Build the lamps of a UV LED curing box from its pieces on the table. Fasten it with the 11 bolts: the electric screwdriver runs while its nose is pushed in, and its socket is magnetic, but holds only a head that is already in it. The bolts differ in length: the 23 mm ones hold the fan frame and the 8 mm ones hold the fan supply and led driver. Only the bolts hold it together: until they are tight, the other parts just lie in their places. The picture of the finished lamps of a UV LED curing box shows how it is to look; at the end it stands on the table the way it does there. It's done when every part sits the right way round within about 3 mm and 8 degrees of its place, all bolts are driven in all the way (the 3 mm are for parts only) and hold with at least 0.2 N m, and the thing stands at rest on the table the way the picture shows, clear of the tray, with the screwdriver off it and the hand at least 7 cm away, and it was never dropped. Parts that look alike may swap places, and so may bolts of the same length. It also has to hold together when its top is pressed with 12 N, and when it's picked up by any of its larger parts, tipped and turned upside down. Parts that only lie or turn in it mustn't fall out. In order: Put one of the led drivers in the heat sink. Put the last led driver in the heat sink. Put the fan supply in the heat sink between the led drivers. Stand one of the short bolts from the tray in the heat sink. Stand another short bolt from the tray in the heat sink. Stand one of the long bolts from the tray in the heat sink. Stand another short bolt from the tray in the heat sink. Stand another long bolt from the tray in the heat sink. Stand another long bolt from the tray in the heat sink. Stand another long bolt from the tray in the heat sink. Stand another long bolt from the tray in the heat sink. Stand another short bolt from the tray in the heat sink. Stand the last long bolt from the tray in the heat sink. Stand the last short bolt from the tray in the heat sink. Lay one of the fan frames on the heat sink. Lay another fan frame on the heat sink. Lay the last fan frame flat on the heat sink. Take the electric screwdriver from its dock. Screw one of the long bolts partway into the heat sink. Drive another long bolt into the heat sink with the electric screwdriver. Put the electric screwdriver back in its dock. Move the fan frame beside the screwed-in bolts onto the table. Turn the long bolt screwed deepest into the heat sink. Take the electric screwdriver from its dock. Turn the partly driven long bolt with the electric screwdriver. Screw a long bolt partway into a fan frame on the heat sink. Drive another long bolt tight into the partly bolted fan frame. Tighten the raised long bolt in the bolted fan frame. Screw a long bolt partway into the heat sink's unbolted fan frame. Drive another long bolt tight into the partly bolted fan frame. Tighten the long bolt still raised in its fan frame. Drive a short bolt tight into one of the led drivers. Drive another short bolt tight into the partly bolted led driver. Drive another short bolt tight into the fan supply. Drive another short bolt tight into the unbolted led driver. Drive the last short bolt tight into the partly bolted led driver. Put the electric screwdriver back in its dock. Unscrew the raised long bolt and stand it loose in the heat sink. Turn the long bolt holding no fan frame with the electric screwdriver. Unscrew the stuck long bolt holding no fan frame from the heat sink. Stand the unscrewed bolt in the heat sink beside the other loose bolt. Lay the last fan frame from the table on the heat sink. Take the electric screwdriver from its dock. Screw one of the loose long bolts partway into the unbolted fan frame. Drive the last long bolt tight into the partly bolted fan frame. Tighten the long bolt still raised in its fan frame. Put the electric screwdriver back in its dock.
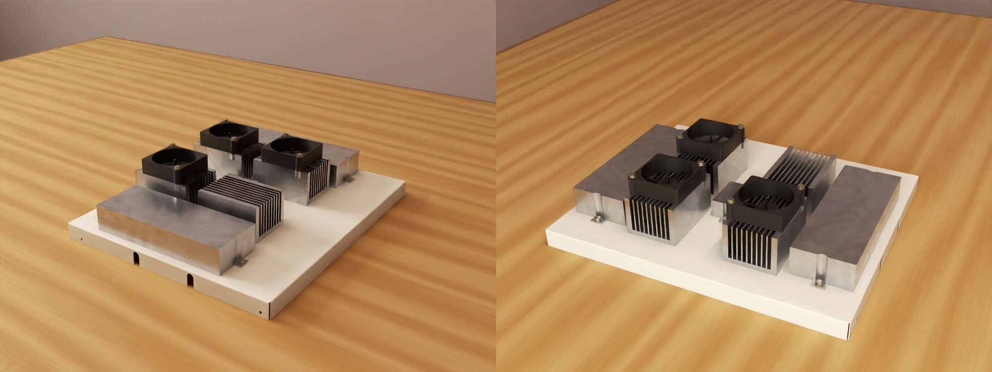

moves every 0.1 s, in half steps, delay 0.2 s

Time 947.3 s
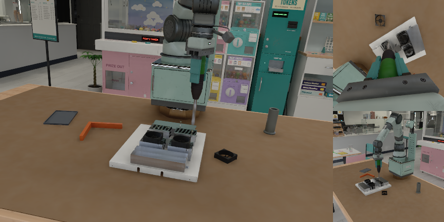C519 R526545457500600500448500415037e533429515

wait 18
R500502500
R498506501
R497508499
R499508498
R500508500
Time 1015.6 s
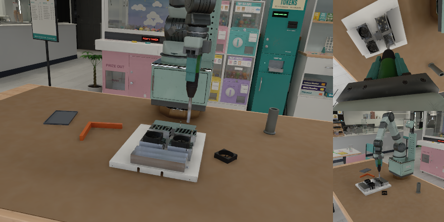C519 R522544462500600501554499584037e507427516

R495498511500602500500
R492498510500602500500
R492498510500604500500
R492498510500604500500
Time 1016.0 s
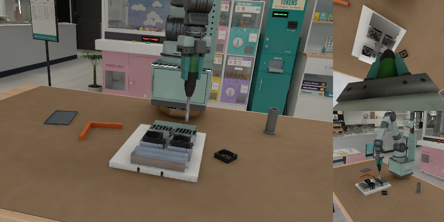C519 R521544464500600501596500526037e511426518

R492500510500602500500
R493500512500604500500
R495498511500602500500
R495496511500604500500
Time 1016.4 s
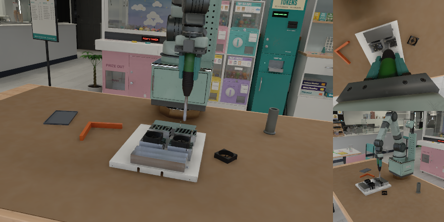C519 R519545467501600500589500454037e514425520

R494498509500604500500
R494498509500602500500
R494500509500602500500
R495498511500602500500
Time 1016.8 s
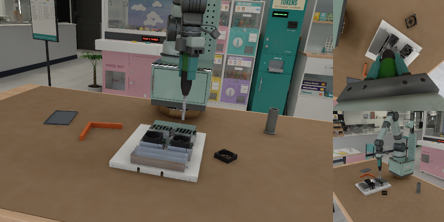C519 R518545468501600500534500406037e517424522

R494498509500592500500
R496498508500578500500
R496498505500564500500
R498498504501546502500
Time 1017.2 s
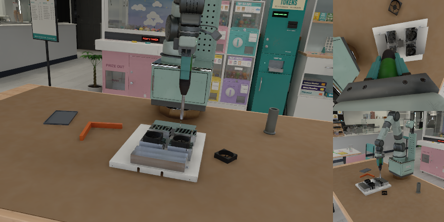C519 R517545470501600500469500405037e519424523

R498498501501528502500
R498498501500512500500
hold
hold
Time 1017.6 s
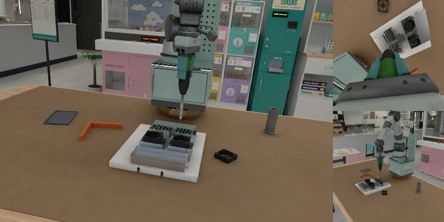C519 R517545471500600500448500415037e520424523

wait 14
R502500499
R502502499
R502506499
R500508500
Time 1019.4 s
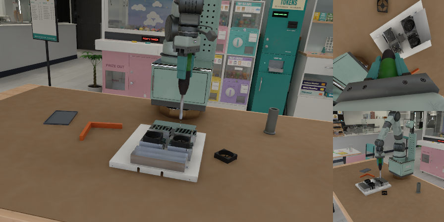C519 R517545471500600500448500414037e520424523

R500508500
R500506500
R499506498
R499506498
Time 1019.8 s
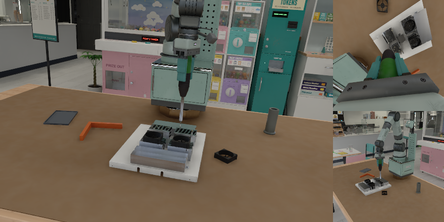C519 R517547471500600500448500414037e521425521

R500498500
hold
hold
hold
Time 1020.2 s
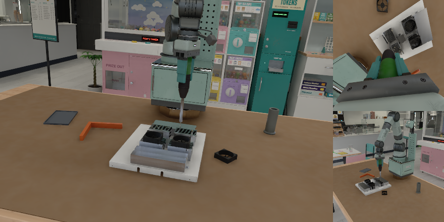C519 R517547471500600500448500414037e521425521

hold
hold
hold
hold
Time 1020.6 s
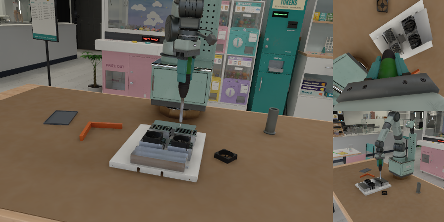C519 R517548471500600500448500414037e521425521

hold
R499498498
R497500499
R497500499500502500500
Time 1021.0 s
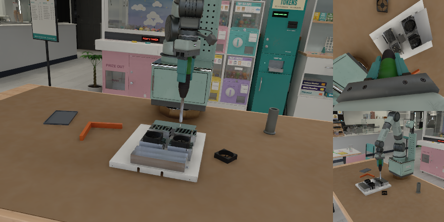C519 R517548471500600500448500414037e521425521

R497500502
hold
hold
hold
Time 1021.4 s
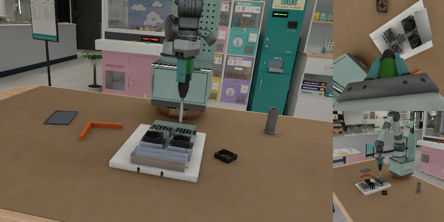C519 R517548471501600500448500415037e520425521

hold
R500498500
hold
R502500499
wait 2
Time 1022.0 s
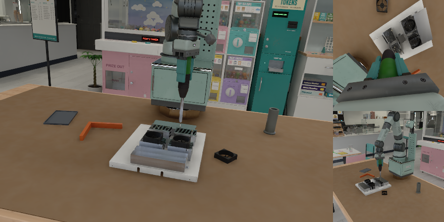C519 R517548471501600500447500415037e520425521

hold
hold
hold
R500496500
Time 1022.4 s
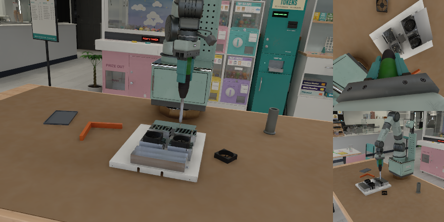C519 R517548471500600500448500415037e521425521

hold
hold
hold
R500496500500496500500
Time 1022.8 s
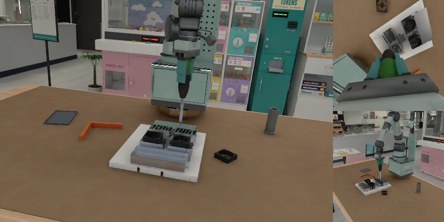C519 R517548471500600500447500415037e521425521

R500498500500492500500
R500500500500486500500
R500502500500480500500
R500502500501472502500
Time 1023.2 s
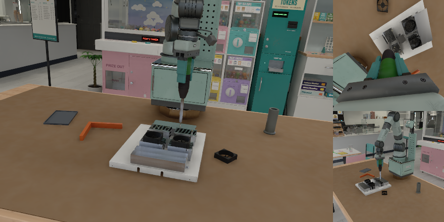C519 R517548471500600500451500413037e520425521

R500502500501466502500
R498500501500464500500
R498500501500464500500
R498500501500464500500
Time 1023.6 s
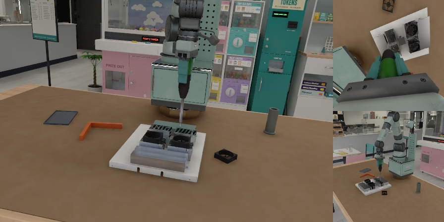C519 R517548470500600500470500405037e519425521

R500500500501464502500
R500500500501464502500
R500500500500464500500
R498500501500464500500
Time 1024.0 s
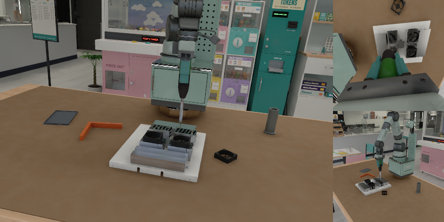C519 R517548471500600500496500400037e518425520

R498500501500464500500
R500500500501464502500
R500500500501464502500
R500498500501464502500
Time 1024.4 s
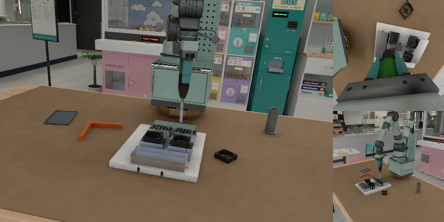C519 R517548471501600500522500402037e517425521

R498500501500464500500
R498500501498464501500
R498500501500464500500
R500498500501468502500
